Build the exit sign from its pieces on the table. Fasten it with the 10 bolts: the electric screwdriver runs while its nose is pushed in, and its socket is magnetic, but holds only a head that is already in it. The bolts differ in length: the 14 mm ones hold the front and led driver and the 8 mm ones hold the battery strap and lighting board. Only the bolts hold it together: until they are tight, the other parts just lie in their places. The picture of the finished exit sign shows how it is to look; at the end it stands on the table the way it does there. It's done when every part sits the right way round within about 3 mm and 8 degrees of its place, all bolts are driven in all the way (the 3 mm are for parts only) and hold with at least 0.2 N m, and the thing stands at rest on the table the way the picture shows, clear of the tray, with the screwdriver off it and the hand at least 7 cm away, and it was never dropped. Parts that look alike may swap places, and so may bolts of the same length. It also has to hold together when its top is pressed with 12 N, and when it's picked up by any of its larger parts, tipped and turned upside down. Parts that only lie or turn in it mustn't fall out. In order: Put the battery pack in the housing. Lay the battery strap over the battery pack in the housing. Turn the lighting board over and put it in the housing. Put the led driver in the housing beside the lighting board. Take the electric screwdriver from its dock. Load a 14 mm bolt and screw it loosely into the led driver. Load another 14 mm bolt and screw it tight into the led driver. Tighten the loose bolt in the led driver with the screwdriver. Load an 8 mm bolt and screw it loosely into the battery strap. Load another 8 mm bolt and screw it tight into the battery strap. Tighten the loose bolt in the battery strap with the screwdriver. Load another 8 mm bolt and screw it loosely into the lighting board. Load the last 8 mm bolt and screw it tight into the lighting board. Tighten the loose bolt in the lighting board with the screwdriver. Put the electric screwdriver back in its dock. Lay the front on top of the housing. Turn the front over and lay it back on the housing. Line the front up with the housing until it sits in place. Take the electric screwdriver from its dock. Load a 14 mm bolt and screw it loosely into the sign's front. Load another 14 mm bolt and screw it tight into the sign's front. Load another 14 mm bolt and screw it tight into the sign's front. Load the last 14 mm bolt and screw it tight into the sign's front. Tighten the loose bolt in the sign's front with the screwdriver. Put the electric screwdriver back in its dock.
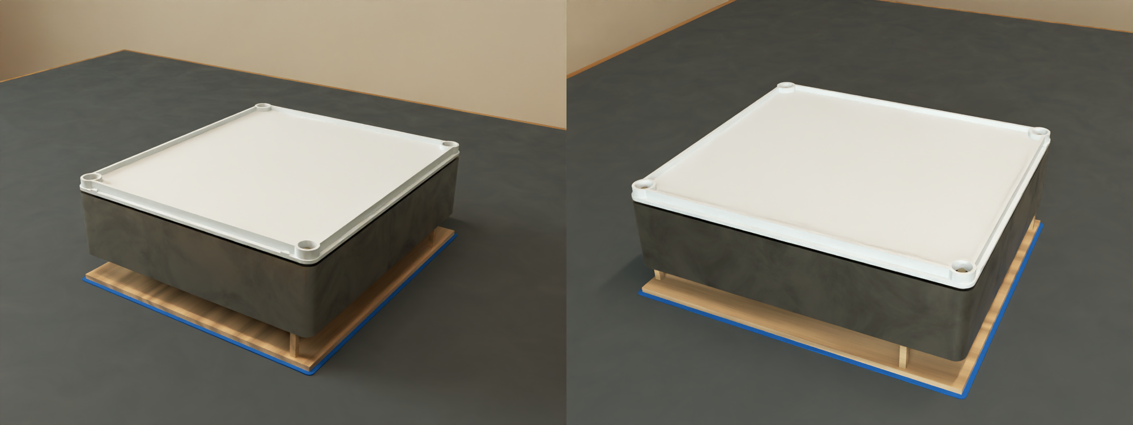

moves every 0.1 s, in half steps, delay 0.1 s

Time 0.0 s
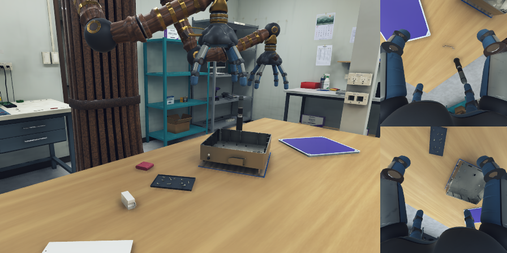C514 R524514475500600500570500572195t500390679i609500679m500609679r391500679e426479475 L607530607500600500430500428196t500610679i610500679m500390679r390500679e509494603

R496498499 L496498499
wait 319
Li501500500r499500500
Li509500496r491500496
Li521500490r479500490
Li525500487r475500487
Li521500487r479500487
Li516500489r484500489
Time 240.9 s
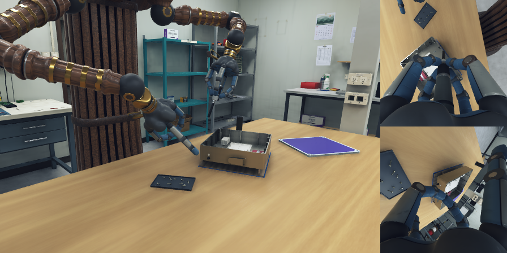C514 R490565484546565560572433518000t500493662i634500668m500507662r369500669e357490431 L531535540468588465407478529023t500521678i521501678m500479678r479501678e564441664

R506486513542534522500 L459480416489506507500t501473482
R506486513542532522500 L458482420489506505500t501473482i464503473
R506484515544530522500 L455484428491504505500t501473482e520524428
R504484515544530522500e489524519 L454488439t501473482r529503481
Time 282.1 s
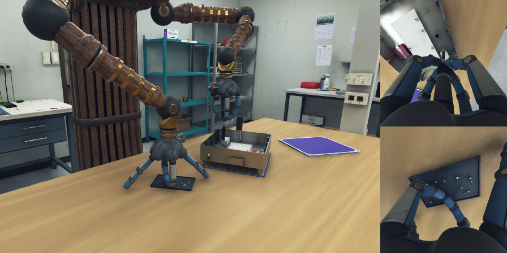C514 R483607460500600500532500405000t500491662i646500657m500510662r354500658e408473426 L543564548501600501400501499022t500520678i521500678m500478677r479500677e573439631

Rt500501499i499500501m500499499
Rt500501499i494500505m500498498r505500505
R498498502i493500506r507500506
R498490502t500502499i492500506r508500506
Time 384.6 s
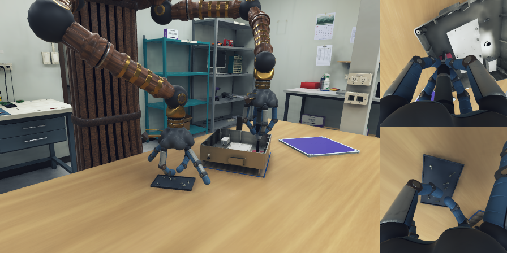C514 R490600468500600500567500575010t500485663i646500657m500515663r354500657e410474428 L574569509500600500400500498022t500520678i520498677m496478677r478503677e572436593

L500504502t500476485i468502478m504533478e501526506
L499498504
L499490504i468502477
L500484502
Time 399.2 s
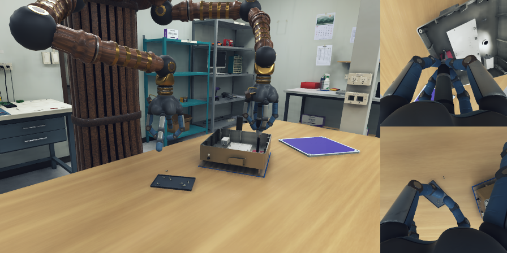C514 R478575489500600500599500488006t500487663i646500657m500512663r354500657e398480427 L575564509500600500400500498022t500520678i520498677m496478677r478503677e573436597

R496500501500566500500e478544515 Lt501477485
R494498501500566500500 Lt501477485
R496500501498566500500 Lt501477486
R498500502498566500500e483544524 Lt501477486
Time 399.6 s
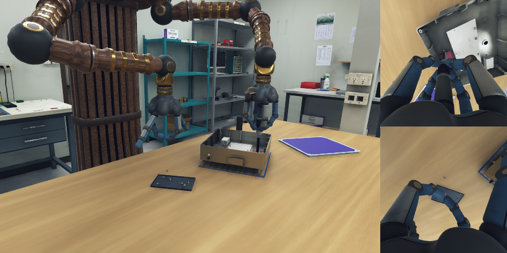C514 R478575489500600501580501440006t500487663i646500657m500512663r354500657e393490431 L575565509500600500400500498022t500520678i520498677m496478677r478503677e573436597

R496500503500566500500 Lt501477486
R496500501500568500500e482544526 Lt501477485
R496500503498568500500 Lt501477485
R496500503498566500500 Lt501477485
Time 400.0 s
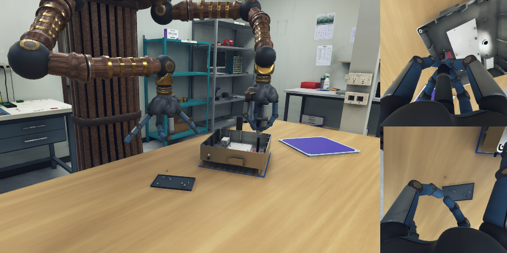C514 R477575490499600501540501408006t500487663i646500657m500512663r354500657e388500437 L574565509500600500400500498022t500520678i520498677m496478677r478503677e573436597

R496500503500566500500e483546534 Lt501477486
R496508503500564500500 Lt501477486
R496518501498562500500 Lt501477486
R496534501498554500500e487542541 Lt501477485
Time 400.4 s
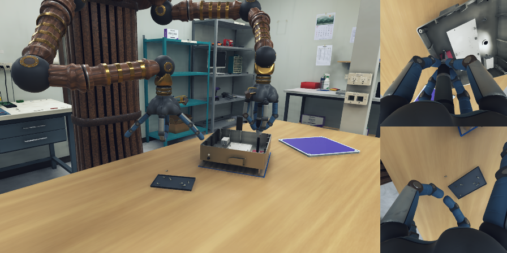C514 R477576490500600501489501401006t500487663i646500657m500512663r354500657e383511445 L575564509500600500400500498022t500520678i520498677m496478677r478503677e573436597

R496554499498542500500 Lt501477485
R496572499498530500500 Lt501477485
R496582497498516500500e489524525 Lt501477486
R496576499500506498500 Lt501477486
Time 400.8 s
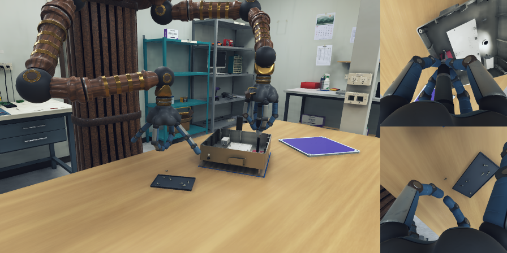C514 R477587490499600500456500410006t500487663i646500657m500512663r354500657e379520454 L575565509500600500400500498022t500520678i520498677m496478677r478503677e573436597

R496556499 Lt501477486
R496532499 Lt501477485
R498512502 Lt501477485
Lt501477485
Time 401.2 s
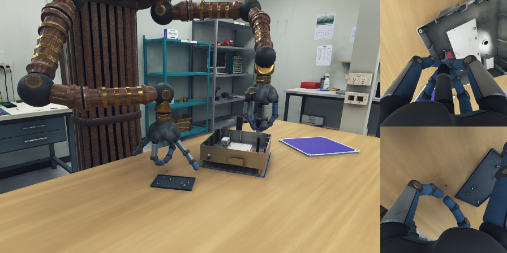C514 R476600489500600500453500412006t500487663i646500657m500512663r354500657e377523457 L575565509500600500400500498022t500520678i520498677m496478677r478503677e573436597

Lt501477486
Lt501477486
Lt501477486
Lt501477485
Lt501477485
Lt501477485
Lt501477485
Lt501477486
Lt501477486
R498500500 Lt501477486
R500504500 Lt501477485
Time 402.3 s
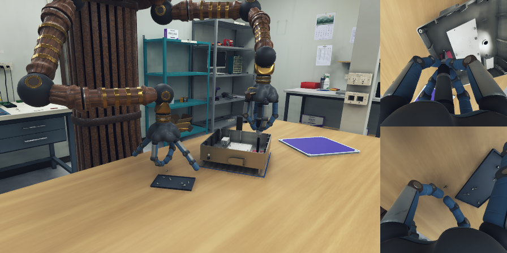C514 R476601490500600500454500411006t500487663i646500657m500512663r354500657e377523457 L575565509500600500400500498022t500520678i520498677m496478677r478503677e573436597

R502510500 Lt501477485
R504518501e512500500 Lt501477485
R504524501 Lt501477485
R502524500 Lt501477486
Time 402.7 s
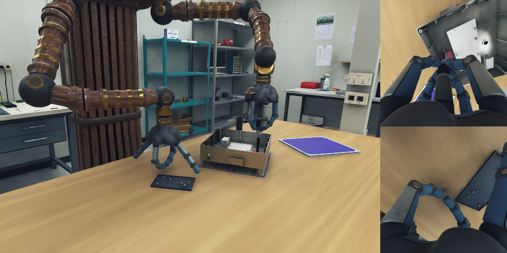C514 R477604489500600500454500411006t500487663i646500657m500512663r354500657e378524457 L575565509500600500400500498022t500520678i520498677m496478677r478503677e573436597

R500518500 Lt501477486
R500510500 Lt501477485
R500506502 Lt501477485
Lt501477485r533498477
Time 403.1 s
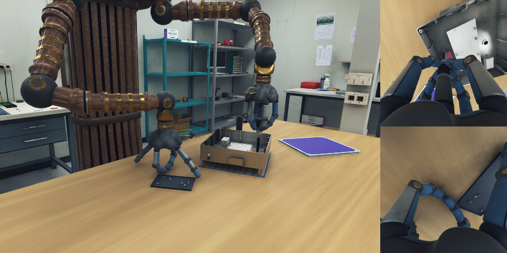C514 R478608489500600500454500411006t500487663i646500657m500512663r354500657e379525458 L575565509500600500400500498022t500520678i520498677m496478677r478503677e573436597

R498502502 Lt501477486
Lt501477486
Lt501477485
Lt501477485
Lt501477485
R498500500 Lt501477485
R498498500m500501501 Lt501477486
Rt500503500m500497500 Lt501477486
Rt500505500m500495500 Lt501477485
Rt500505500 Lt501477485
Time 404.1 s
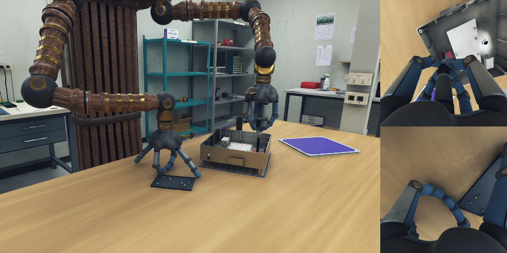C514 R478608490500600500454500411005t500488663i646500657m500512663r354500657e379525459 L575565509500600500400500498022t500520678i520498677m496478677r478503677e573436597

Rm500498500 Lt501477485
Rt500502499i497500503m500497498r503500503 Lt501477486
Ri494500505m500496497r507500506 Lt501477486
Ri492500506r507500506 Lt501477486
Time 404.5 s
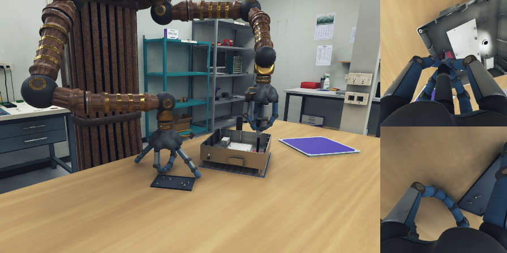C514 R478608490500600500454500411000t500492663i646500658m500508663r354500658e379525459 L575565509500600500400500498022t500520678i520498677m496478677r478503677e573436597

R498498500i492500506m500497498 Lt501477485
R496494499i492500506r505500504 Lt501477485
R496488501r505500504 Lt501477486
R498484502i493500505 Lt501477486
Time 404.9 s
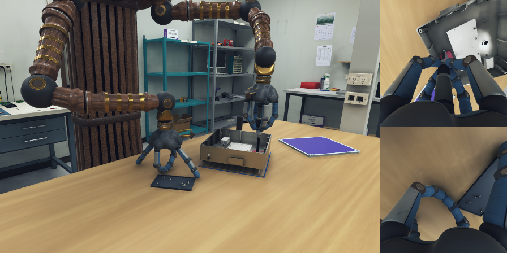C514 R478607489500600500454500411000t500492663i640500662m500508662r361500664e379525458 L575565509500600500400500498022t500520678i520498677m496478677r478503677e573436597

R500486500i494500504 Lt501477486
R500490500i495500503 Lt501477486
Lt501477485
Ri498500502 Lt501477485
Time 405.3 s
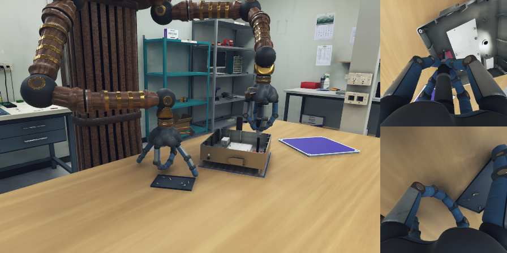C514 R478605490500600500454500411000t500492663i632500667m500508662r365500667e379524458 L575565509500600500400500498022t500520678i520498677m496478677r478503677e573436597

Lt501477486
Lt501477486i466501475
Lt501477486
Lt501477486
Lt501477486
Lt501477486
Lt501477486
Lt501477486
Lt501477486
Lt501477486
Lt501477486
Lt501477486
Lt501477486
Lt501477486
Lt501477486
Lt501477486
Lt501477486
Lt501477486
Lt501477486
R498496502 Lt501477486
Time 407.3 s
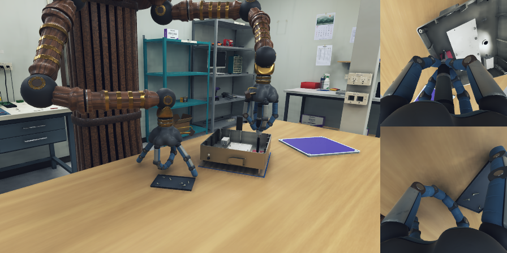C514 R478605490500600500454500411000t500492663i631500669m500508662r365500667e379524458 L575565509500600500400500498022t500520678i520498677m496478677r478503677e573436597

R498494502 Lt501477486
R498486500 Lt501477486
R498472500e508490489 Lt501477486
R498452500500498500500 L498490502t501477486
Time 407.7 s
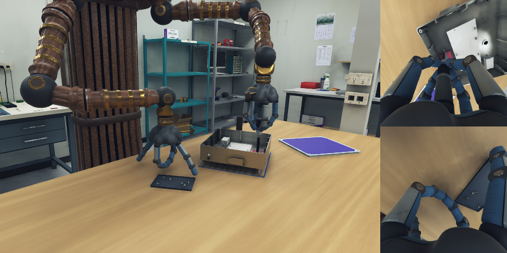C514 R478602490500600500454500411000t500492663i631500669m500508662r365500667e379524458 L575565509500600500400500498022t500520678i520498677m496478677r478503677e573436597

R498432498501494496500 L496478501t501477486
R500426498503488490500 L496460501t501477486
R506434501508480485500e479476473 L494438503500498500500t501477486e499464506
R510448501511472479500 L485428506499492504500t501477486
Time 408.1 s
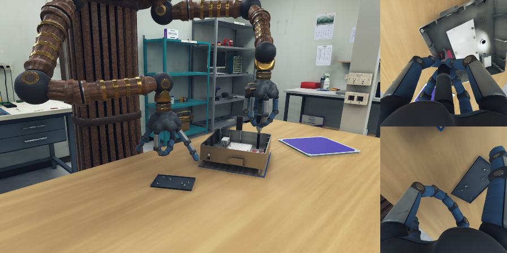C514 R479588489505600502460504408000t500492663i631500669m500508662r365500667e377521454 L574559509500600500400500498022t500520678i520498677m496478677r478503677e573434598

R510462499513468476500 L469428506499482510500t501477486e500466518
R508472499514466474500 L453440508498470516500t501477486i466502476
R508474497514466472500 L442458511497462522500t501477486
R508476497514466472500e451474488 L434470511497456526500t501477486e503504535
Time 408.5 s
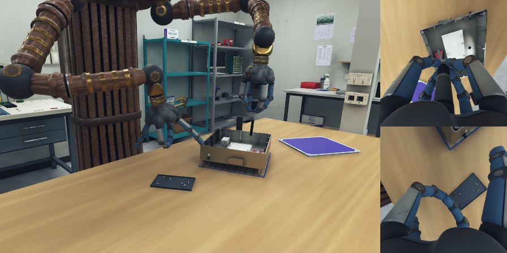C514 R482580490522597515486518403000t500492663i630500669m500508662r365500667e369516449 L566545510492600497402492481022t500520678i520498677m496478677r478503677e573425604

R508478497514466470500 L428472513497454526500t501477486
R510478497512466469500 L426472512497454526500t501477486
R510476497510466467500 L424474512494454528500t501477486e502512547
R510474497508468467500 L426474512494452528500t501477486
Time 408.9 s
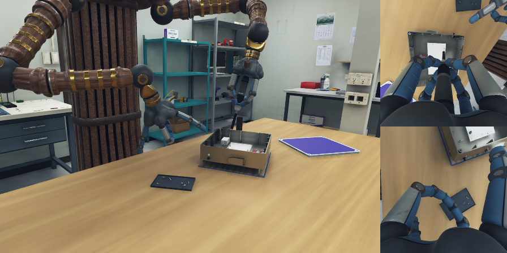C514 R485575490536588531517526405000t500492663i630500669m500508662r365500667e358511447 L550539512476596489418473450022t500520678i520498677m496478677r478503677e574424613

R510474497507470465500 L425476516494452528500t501477486
R512474500505472462500 L425476516494454528500t501477486e499508552
R510476501505474462500 L423476516494454528500t501477486i466502475
R510478501505474462500 L424476512495456526500t501477486m503534476
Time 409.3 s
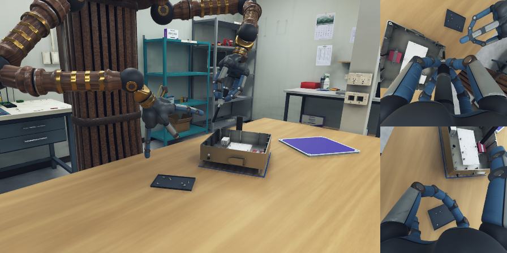C514 R489568490550575544545522413000t500492663i630500669m500508662r365500667e350509447 L534534515464590474447457426022t500520678i520498677m496478677r478503677e573424625

R510478499503474462500 L427478506497460524500t501477486
R512476498501476460500 L432478493497468520500t501477486e498488502
R510476497501476460500 L439484474496480512500t501477486
R508476497501478460500 L446488463499490506500t501477486e502476442
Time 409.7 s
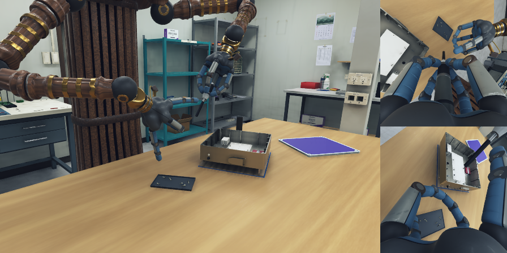C514 R492563490560557556565507424000t500492663i630500669m500508662r365500667e346511451 L519529514460583461477449417022t500520678i520498677m496478677r478503677e573422630

R510476499503478462500 L453490461499496504500t501477486e493444412
R508480499502482468500 L462490465t501477486e484422403
R506486503501486478500 L471492472t501477486e482438419
R503490504500492486500 L478494481t501477486e485464444
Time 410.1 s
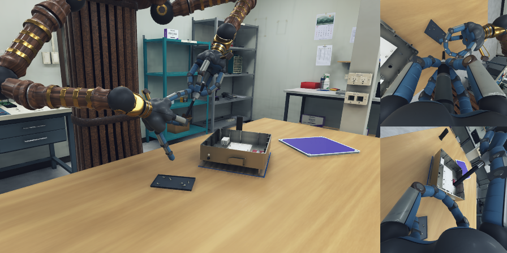C514 R494558490563540566575490435000t500492663i630500669m500507662r365500667e346518459 L509528505459582459480448417022t500520678i520498677m496478677r478503677e571409613

L485496492t501477486
L490498497t501478486r533498478
L494498499t501478486r533499478
Lt501478486
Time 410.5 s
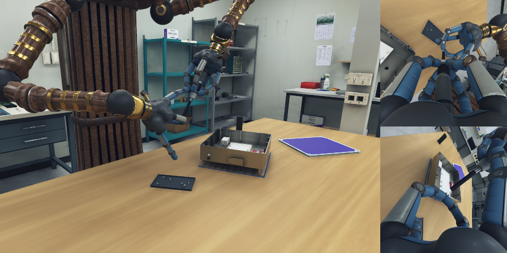C514 R494557490563536568576486437000t500492663i630500670m500507662r365500667e347521461 L507527503459582459480448417022t500520678i520498677m497478677r478502677e569403605

Lt501478486m501534476
Lt501478486
Lt501478486
Lt501478486
Lt501478486i466501475
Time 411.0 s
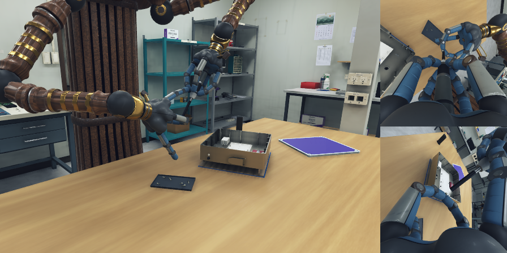C514 R494557490564536568576486437000t500492663i629500670m500507662r365500667e347521462 L507527503459582459480448417022t500520678i520498677m497478677r478502677e569403605

Lt501478486
Lt501478486
Lt501478486
Lt501478486
L496500499t501478486r533500478
L496502497t501478486
L497506496500498498500t501478486e495494475
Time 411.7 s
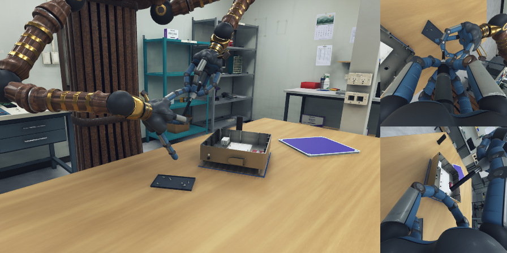C514 R494557490564536568576486437000t500492663i629499670m500507662r365500667e347521462 L507528503459582459480448417022t500520678i520498677m496478677r478502677e569403605

R501500506 L495510493t501478486e491488464
L493510493500500498500t501478486
L491508495t501478486
L492506497t501478486
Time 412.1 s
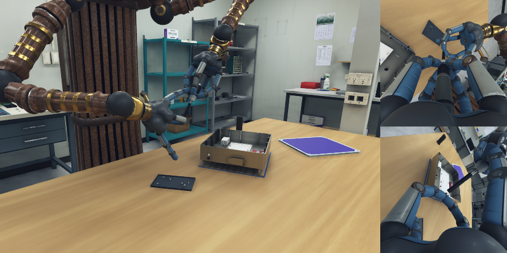C514 R494557489564535569576486436000t500492663i627500672m500507662r365500667e347522462 L506530502460582460480449416022t500520678i520498677m496478677r478502677e568402601

L492508497t501478486e495498473
L494506497t501478486
R501498506 L496504497t501478486
L496500499t501478486
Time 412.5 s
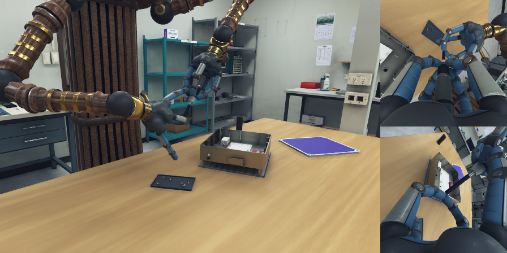C514 R494557489564535569576486436000t500492663i627500671m500507662r365500667e347521462 L506531502460582459480449417022t500520678i520498677m496478677r478502677e567401599

L496496499500502498500t501478486
L498496500497508496500t501478486
L498498500493514491500t501478486
Rt500502498 L496500499493514491500t501478486
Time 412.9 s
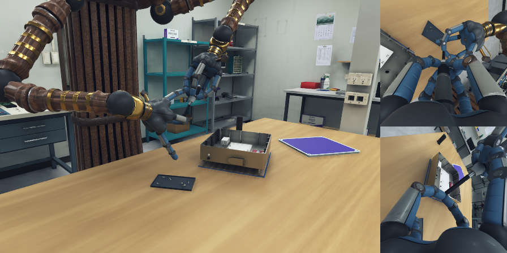C514 R494557490564536568576487436000t500492663i629500671m500507662r365500667e347521462 L506531501460582460475448419022t500520678i520497677m496478677r478503677e568402599

L496502499495510495500t501478486
L494506499t501478486
L494506499498502498500t501478486
L494506497t501478486
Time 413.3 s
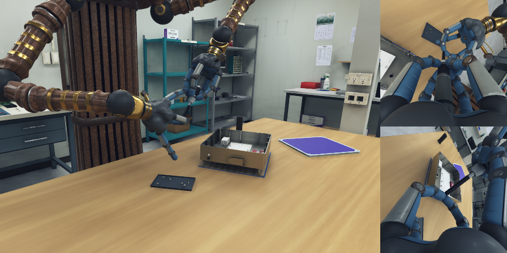C514 R494557490563537568576487437000t500492662i630500670m500507662r365500667e347521461 L506532501460582460468446422022t500520678i520497677m496478677r478503677e568403599

L492508497t501478486
Rt500501499 L494506499t501478486
L496500501t501478486m503534476
L499494506t501478486
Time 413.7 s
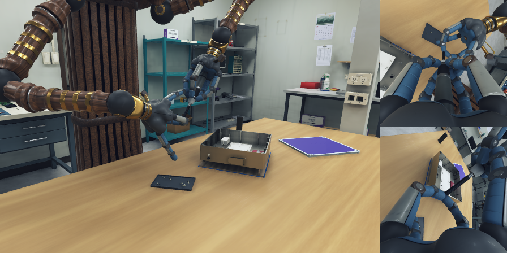C514 R494557489563537568576487436000t500492662i630500669m499508662r365500667e347521461 L506532501460582460467446422022t500520678i520497677m496478677r478503677e567402597

Rm502497498 L499488508t501478486
L501484508t501478486
Rt500502500 L505482509t501478486
Rm500498498 L507482509t501478486
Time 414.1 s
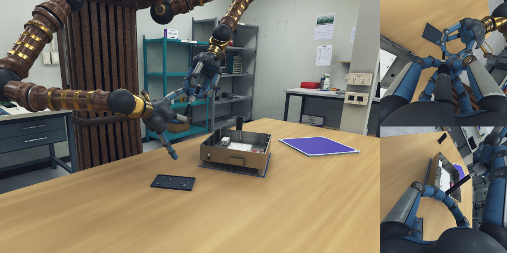C514 R494557490563537568576487437000t500492662i633500668m501507662r365500667e347520461 L506530502460582460467446422022t500520678i520497677m496478677r478503677e567401599

Rt500501500i498500501m499498499 L503484508t501478486i466502475
R499500504t500501499 L501490506t501478486
L499496504t501478486
Lt501478486
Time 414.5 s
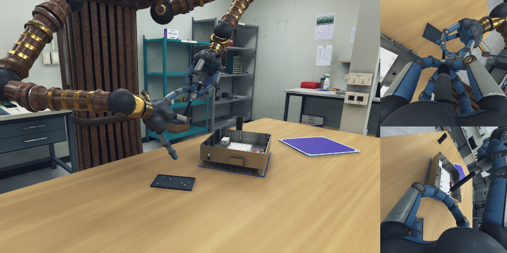C514 R495557490563537568576487437000t500493662i632500668m500506662r365500667e347520461 L507528503460582460467446422022t500520678i520497677m496478677r478503677e568401603

Lt501478486
Lt501478486r533498478
Lt501478486
Lt501478486
Lt501478486
Lt501478486
Lt501478486
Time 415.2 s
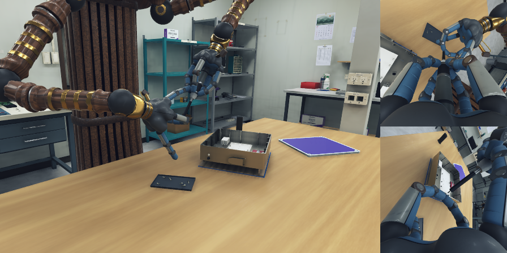C514 R495557490563537568576487437000t500493662i632500668m500506662r365500667e347521461 L507528503460582460467446422022t500520678i520497677m496478677r478503677e568402604

Lt501478486
Lt501478486
Lt501478486
Lt501478486
Lt501478486i466503475
Lt501478486
Lt501478486
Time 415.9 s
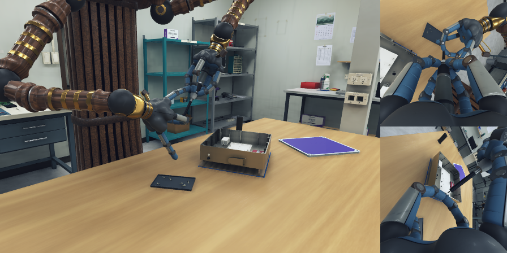C514 R495557490563537568576487437000t500493662i632500668m500506662r365500667e347520461 L507528503460582460467446422022t500520678i520498677m496478677r478503677e568402604

Lt501478486
Lt501478486
Lt501478486
Lt501478486
Lt501478486
Lt501478486
Lt501478486
Lt501478486
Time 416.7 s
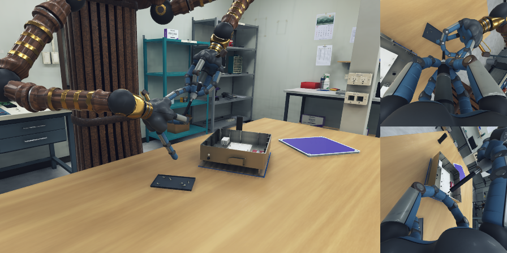C514 R495557490563537568576487437000t500493662i632500668m500506662r365500667e347520461 L507528503460582460467446422022t500520678i520498677m496478677r478503677e568402604

Lt501478486
Lt501478486
Lt501478486
Lt501478486
Lt501478486m503534475
Lt501478486
Lt501478486
Lt501478486
Lt501478486
Lt501478486
Lt501478486
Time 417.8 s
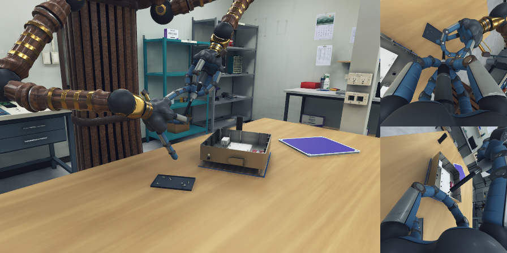C514 R495557490563537568576487437000t500493662i632500668m500506662r365500667e347520461 L507528503460582460467446422022t500520678i520498677m496478677r478503677e568402604

Lt501478486
Lt501478486
Lt501478486
Lt501478486
Lt501478486
Lt501478486
Lt501478486
Lt501478486
Lt501478486
Lt501478486
Lt501478486
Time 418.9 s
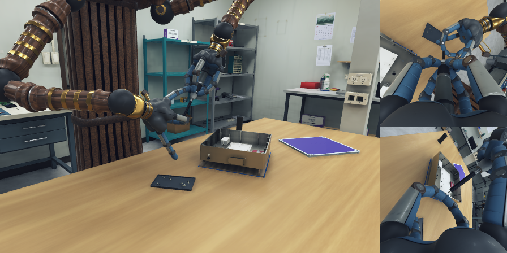C514 R495557490563537568576487437000t500493662i632500668m500506662r365500667e347520461 L507528503460582460467446422022t500520678i520498677m496478677r478503677e568402604

Lt501478486
Lt501478486
Lt501478486
Lt501478486
R498502500498502502500i499500500m500499499r499500499 L503498506t501478486
R498506498497506506500t500497500i504500497m500502500r495500496 L512500516t501478486
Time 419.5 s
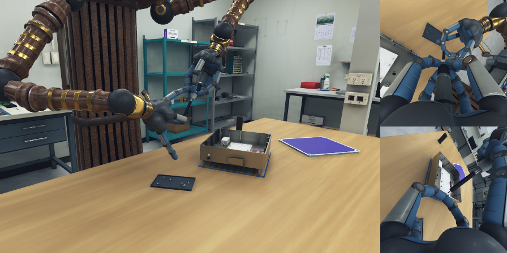C514 R495557490563537568576487437000t500493662i632500668m500506662r365500667e347520461 L507528503460582460467446422022t500520678i520498677m496478677r478503677e568402604

R497510492496512514500t500493501i511500492m500507501r491500492 L531504526502504498500t501478486
R498516486495520524500t500492501i511500492m499508501r490500492 L552510535503512494500t501478486e515544558
R498522482494524529500i509500493r493500494 L570514537504520488500t501478486
R497524479494526531500t500498500i506500495 L583514531504530482500t501478486
